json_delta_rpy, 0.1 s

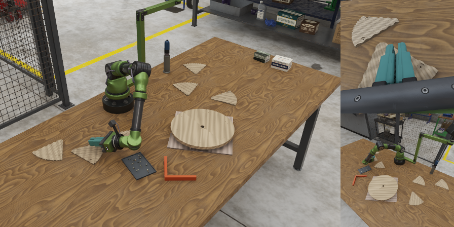R 195 -331 51, -90 -33 -29, -34 94 -1, 6. Camera 1272 -1065 1079, -53 63 -57, 76 65 2

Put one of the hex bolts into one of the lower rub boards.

{"arm": {"position": {"x": -3.0, "y": 6.9, "z": -2.8}, "grip": 0.04}}
